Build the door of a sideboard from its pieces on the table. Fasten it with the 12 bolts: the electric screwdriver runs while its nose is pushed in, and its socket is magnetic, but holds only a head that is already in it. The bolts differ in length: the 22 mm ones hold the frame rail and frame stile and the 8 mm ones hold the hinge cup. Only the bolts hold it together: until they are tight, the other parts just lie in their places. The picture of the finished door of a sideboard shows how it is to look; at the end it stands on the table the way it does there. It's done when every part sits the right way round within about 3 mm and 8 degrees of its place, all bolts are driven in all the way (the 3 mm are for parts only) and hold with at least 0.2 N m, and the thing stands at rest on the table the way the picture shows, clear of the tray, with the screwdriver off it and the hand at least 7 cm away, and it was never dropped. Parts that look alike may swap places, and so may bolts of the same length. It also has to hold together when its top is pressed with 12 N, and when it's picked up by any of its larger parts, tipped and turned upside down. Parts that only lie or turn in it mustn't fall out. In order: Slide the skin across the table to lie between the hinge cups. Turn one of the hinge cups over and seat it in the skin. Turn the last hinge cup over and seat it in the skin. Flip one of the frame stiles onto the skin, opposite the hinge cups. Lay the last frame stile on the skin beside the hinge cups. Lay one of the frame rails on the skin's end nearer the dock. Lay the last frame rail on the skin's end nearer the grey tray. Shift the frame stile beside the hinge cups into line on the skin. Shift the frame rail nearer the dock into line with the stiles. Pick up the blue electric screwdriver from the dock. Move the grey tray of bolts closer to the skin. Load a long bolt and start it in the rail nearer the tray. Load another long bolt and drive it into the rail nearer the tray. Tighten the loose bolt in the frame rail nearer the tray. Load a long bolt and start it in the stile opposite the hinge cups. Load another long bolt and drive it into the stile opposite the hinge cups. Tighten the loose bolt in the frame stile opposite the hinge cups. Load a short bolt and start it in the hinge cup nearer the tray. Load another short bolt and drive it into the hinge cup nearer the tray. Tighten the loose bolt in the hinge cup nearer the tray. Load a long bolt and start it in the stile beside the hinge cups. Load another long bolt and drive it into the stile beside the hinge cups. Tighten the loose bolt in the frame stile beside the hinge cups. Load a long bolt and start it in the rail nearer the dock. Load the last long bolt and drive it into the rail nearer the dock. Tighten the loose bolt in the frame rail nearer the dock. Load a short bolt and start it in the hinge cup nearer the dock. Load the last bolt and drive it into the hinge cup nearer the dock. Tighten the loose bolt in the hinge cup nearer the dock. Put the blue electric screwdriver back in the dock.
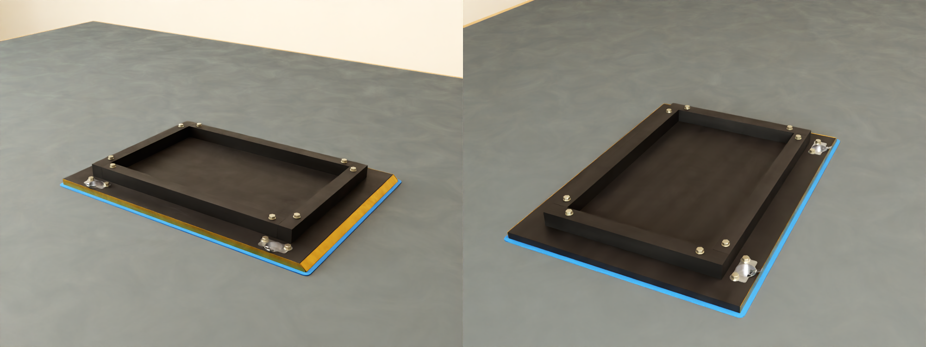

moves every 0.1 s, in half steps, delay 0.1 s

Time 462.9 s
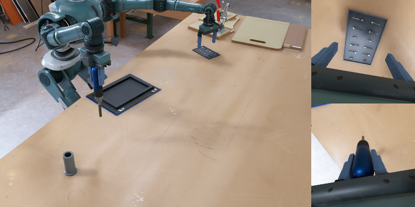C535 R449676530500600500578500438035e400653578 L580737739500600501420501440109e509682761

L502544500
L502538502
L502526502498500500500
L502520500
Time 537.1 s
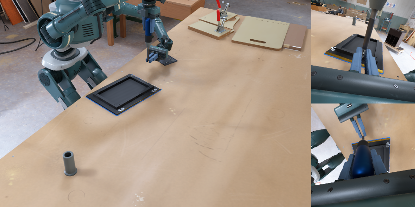C535 R494683668499600499578500438035e436633621 L493725667453503412412501547008e495707785

L510494517500498502500
R500494498 L513488525502496504500
R499490492 L515472531505490508500
R500486480 L517456530509484511500
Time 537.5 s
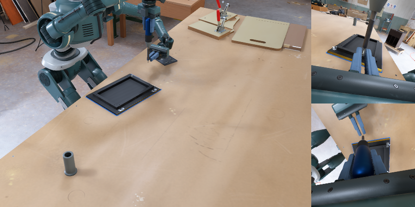C535 R494682668499600499579500438035e436633621 L495723671455503411411498545008e493704790

R502488460 L515434527516478516500
R504494439 L512418521520472522500
R504506419 L512408519523468524500
R503516409 L510408519523468524500
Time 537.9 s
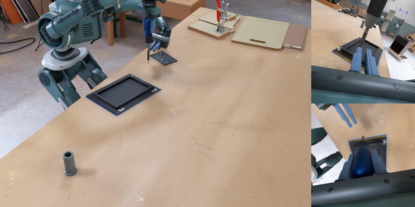C535 R494681658499600499579500438035e433634614 L499708677471509405406481527008e489691800

R501524413 L510416519521470524500
R500528426 L510424517518472522500
R502528439 L508428517518474520500
R501526454e488512477 L506430516516476520500
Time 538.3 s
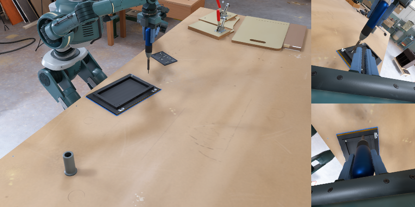C535 R495687640499600499578500438035e429639604 L501690681490521403407464502008e484679806

R500524464 L508434515516474520500
R502518476 L508440519521470524500
R501516486 L508450523525466528500
R499510494 L511468525525462530500
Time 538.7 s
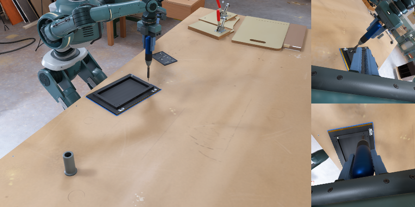C535 R495692633499600499578500438035e428641601 L503676684506534406416451477008e483674807

L511488529525458532500
L511502531527458531500
L509510531529458531500
L507512531529458531500e516466480
